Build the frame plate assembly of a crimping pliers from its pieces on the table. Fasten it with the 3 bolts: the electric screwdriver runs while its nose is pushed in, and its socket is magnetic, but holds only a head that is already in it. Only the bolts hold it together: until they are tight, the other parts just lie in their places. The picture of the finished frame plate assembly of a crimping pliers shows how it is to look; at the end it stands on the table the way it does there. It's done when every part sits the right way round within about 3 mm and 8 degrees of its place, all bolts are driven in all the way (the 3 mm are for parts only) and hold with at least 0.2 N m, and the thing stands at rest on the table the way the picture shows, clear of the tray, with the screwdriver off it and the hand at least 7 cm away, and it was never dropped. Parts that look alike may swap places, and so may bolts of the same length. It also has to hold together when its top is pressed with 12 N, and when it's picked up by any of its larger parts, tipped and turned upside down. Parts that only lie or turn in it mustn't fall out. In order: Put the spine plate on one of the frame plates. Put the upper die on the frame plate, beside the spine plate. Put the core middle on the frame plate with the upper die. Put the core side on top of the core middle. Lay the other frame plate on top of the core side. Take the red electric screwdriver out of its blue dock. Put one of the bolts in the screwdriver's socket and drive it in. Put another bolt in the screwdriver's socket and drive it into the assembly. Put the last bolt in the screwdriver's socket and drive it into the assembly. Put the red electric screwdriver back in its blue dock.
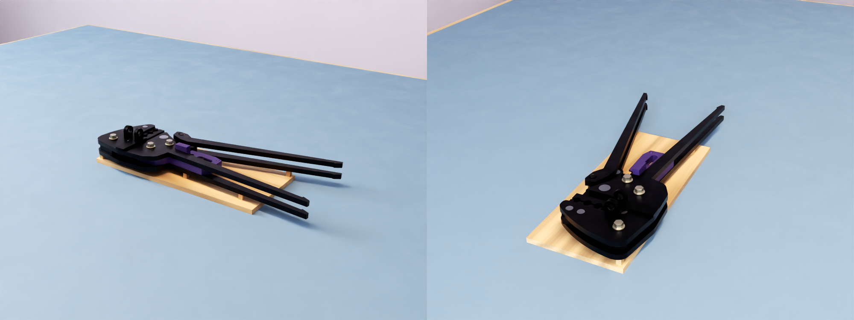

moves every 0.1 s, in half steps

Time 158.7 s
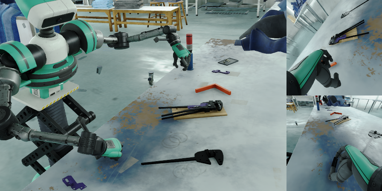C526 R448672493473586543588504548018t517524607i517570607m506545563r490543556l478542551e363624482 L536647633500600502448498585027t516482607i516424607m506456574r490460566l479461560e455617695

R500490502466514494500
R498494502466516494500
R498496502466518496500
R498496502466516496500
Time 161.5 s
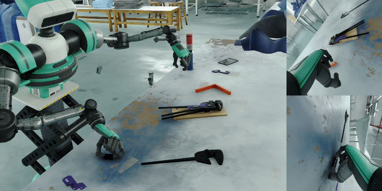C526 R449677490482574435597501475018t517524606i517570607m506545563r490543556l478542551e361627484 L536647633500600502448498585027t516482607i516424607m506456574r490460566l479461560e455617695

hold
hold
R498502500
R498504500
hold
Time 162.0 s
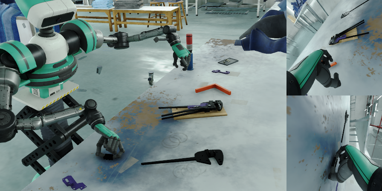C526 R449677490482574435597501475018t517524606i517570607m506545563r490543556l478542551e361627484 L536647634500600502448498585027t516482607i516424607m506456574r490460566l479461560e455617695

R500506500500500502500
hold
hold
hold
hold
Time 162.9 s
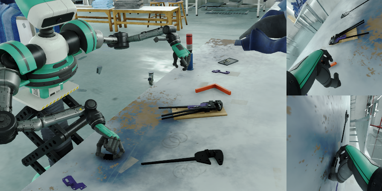C526 R449677490482573435597501475019t517524606i517570607m506545563r490543556l478542551e360630485 L536647634500600502448498585027t516482607i516424607m506456574r490460566l479461560e455617695

hold
Rt500497500i500502500
Rt500497500i500503500
Rt498495501i499505501
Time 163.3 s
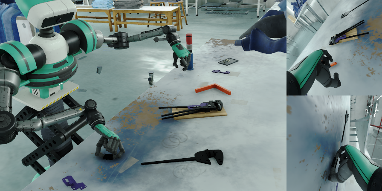C526 R448677490482573435597501475022t516521606i517571606m506545563r490543556l478542551e360630485 L536647633500600502448498585027t516482607i516424607m506456574r490460566l479461560e455617695

Rt499495501i499506501
Rt499496501i499506502
Rt501498500i499506502
R500502500i499505502
R500494500i499505502
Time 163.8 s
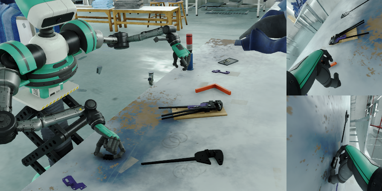C526 R448677490482573435597501475028t515517607i516575606m506545563r490543556l478542551e360630485 L536647634500600502448498585027t516482607i516424607m506456574r490460566l479461560e455617695

R500484500t501500500
R504468504i500501501m500500501r500500501l500500501
R503460510t500501500i500498500m500499505r500500503l500498504
R503462512t500501500m500498507r500499504l500499503
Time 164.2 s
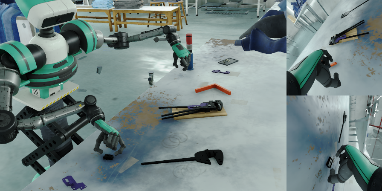C526 R449672491482573435597501475029t516517607i516578608m506544564r490542557l478541552e361629484 L536647633500600502448498585027t516482607i516424607m506456574r490460566l479461560e455617695

R503470510i500498499m500499508r500498507l501498505
R504482504m500500506r500499504l500500503
Rr500501503l500500503
Rm500500502r500500502l500500502
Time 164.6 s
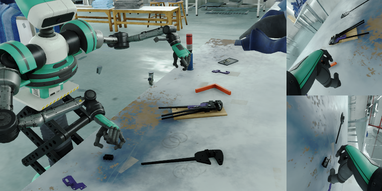C526 R449668492482573435597502475027t516518607i516576607m506543573r490542563l478540557e362628484 L536647633500600502448498585027t516482607i516424607m506456574r490460566l479461560e455617695

Rr500499503
hold
Rl501499502
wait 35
Ri500500501
Rt501497505i499504507
Rt502489514i498514515
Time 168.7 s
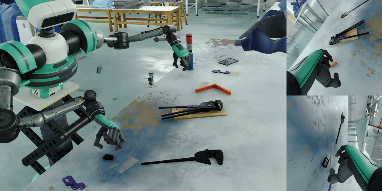C526 R449668492482573435597502475030t516516610i515579612m506543574r490540566l479539560e362628484 L536647633500600502448498585027t516482607i516424607m506456574r490460566l479461560e455617695

Rt501479516i499524515
Rt497474510i501523508
Rt499482503i501513501
Ri501505499
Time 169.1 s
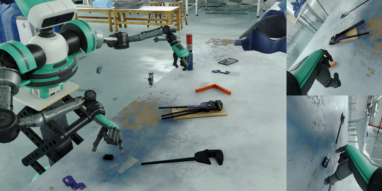C526 R449668492482573435597502475069t516490623i515605624m506543574r490540566l479539560e362628484 L536647633500600502448498585027t516482607i516424607m506456574r490460566l479461560e455617695

Rt500497500i500501500
Rt499498500
hold
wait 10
Rt500502501i500498501
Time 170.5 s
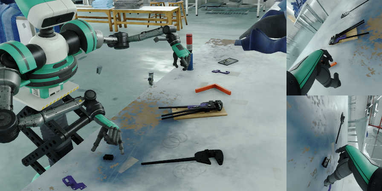C526 R449668492482573435597502475072t515488623i515605624m506543574r490540566l479539560e362628484 L536647633500600502448498585027t516482607i516424607m506456574r490460566l479461560e455617695

R498498498506500499500t500507501i500493501
R497496494513500495500t500511501i500488501
R495494489521500494500t500512501i500488501
R495494487529500493500t500512500
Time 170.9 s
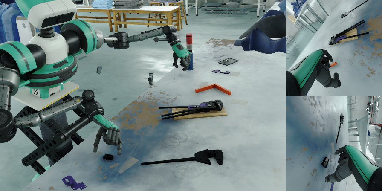C526 R449667491483579441597502475054t515499624i515592626m506543574r490540566l479539560e359627483 L536647633500600502448498585027t516482607i516424607m506456574r490460566l479461560e455617695

R496494485535500490500t500512500i500492499
R496494483538498488500t500512500i500491500
R496494481537498490500t500505500i500490500e453468487
R494498483537500490500t500504500i500495500
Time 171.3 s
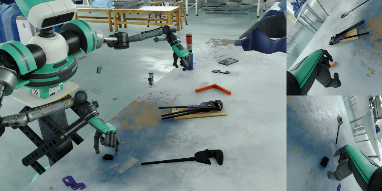C526 R448667489490593464597502476036t515512625i515582626m506543574r490540566l479539560e350622481 L536647633500600502448498585027t516482607i516424607m506456574r490460566l479461560e455617695

R494498483535500490500t500503500i500496500
R494500485533500490500
R496500485531500492500t500499500i500499500
R495502487527498493500t500506499i500492499r500500499l500500499
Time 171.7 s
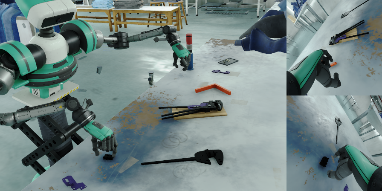C526 R447667487496599488597501476032t515514625i515578626m506543574r490540566l479539560e342617480 L536647633500600502448498585027t516482607i516424607m506456574r490460566l479461560e455617695

R497500490521498494500t501513498i501485497m500500497r500500497l500500497
R497500492517500496500t501518497i502483496
Rt500497501i500507501m500500501r500500501l500500501
Ri499513502l500500502
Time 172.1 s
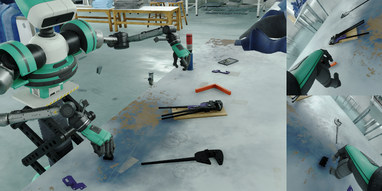C526 R447667486499600500597501477012t516527623i517565623m506543572r490540564l479539558e339615479 L536647633500600502448498585027t516482607i516424607m506456574r490460566l479461560e455617695

hold
hold
R500500500
hold
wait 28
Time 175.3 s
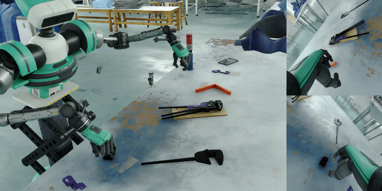C526 R447668486499600500597501477030t515516625i515578625m506543574r490540566l479539559e339615479 L536647633500600502448498585027t516482607i516424607m506456574r490460566l479461560e455617695

R501506508
R504516519502500498500
R505522523
R504520517
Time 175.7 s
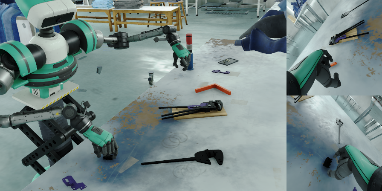C526 R448671489500600501597500477030t515516625i515578625m506543574r490540566l479539559e340617480 L536647633500600502448498585027t516482607i516424607m506456574r490460566l479461560e455617695

R503516510
R501514508
R500510504
hold
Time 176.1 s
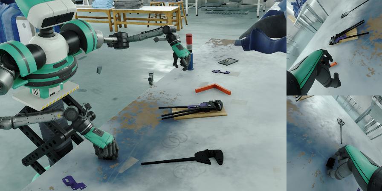C526 R448673490500600501597500477029t515516624i515578625m506543574r490540566l479539559e341619480 L536647633500600502448498585027t516482607i516424607m506456574r490460566l479461560e455617695

hold
hold
hold
Rt499500499
hold
R500502500
hold
Ri499500500
Rt500500501
hold
Ri500500501
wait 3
Ri500501500
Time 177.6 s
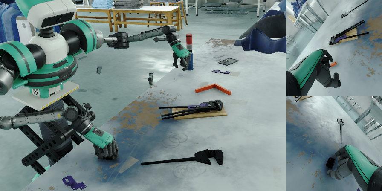C526 R448673490500600500597500477029t515516625i515577626m506543574r490540566l479539559e341619480 L536647633500600502448498585027t516482607i516424607m506456574r490460566l479461560e455617695

Rt500503500i500496500e500512504
Rt500506500i500494500
R500500500
Rt501504499i501494499
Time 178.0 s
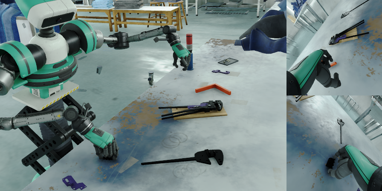C526 R448673490500600500597500477024t515520625i515575626m506543574r490540566l479539559e341620481 L536647633500600502448498585027t516482607i516424607m506456574r490460566l479461560e455617695

Rt501514497i502484497m500500498r500500498l500500498
Rt502523494i503476493m500500497r500500497
Rt502525493i503475492m500500497l501500497
Ri503475492m500500497r500500497
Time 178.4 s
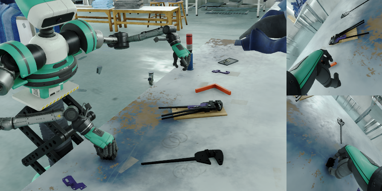C526 R448673490500600501597500477017t515525624i515569625m507543571r490540563l479539557e341620481 L536647633500600502448498585027t516482607i516424607m506456574r490460566l479461560e455617695

Rm500500497r500500497l501501497
Rt502524492m500500497
Rm500500497r500500497l500500498
Rm500500497l500500498
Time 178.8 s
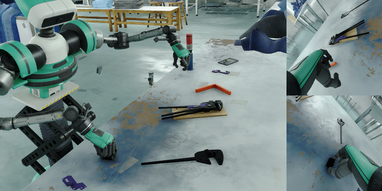C526 R448673490500600501597500477016t515525624i515569625m507543568r490540560l479540554e341620481 L536647633500600502448498585027t516482607i516424607m506456574r490460566l479461560e455617695

Rm500500497r500501497l500500498
Rm500500497l500501498
Rm500501498
Rt501524493m500501498r500501499l500501499
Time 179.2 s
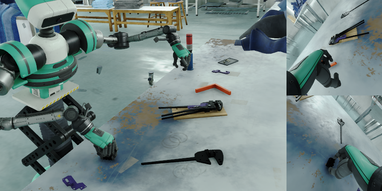C526 R448673490500600501597500477017t515525624i514569625m507544564r490541557l479540552e341620481 L536647633500600502448498585027t516482607i516424607m506456574r490460566l479461560e455617695

Rm500501499l500501499
Rm500501499r499501499
Rr499501499
hold
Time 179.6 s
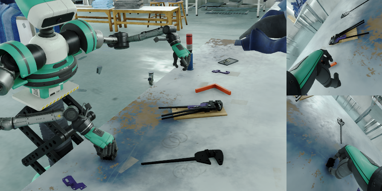C526 R448673490500600501597500477017t515524624i515569625m507545563r490542556l478541551e341620481 L536647633500600502448498585027t516482607i516424607m506456574r490460566l479461560e455617695

Rr500501499
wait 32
R500496500 L502498498
R500480500 L513490493
R498462496500502500500 L526482485
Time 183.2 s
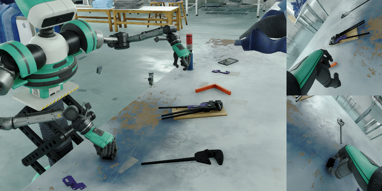C526 R448672490500600501597500477017t515524624i515569625m507545563r490543556l478541551e341620481 L537646633500600502448498585027t516482607i516424607m506456574r490460566l479461560e457618694

R494444483500508500500 L541470475
R490436469500518500500 L552464466
R485442452500526500500 L559460460
R481458439500534502500 L559460460
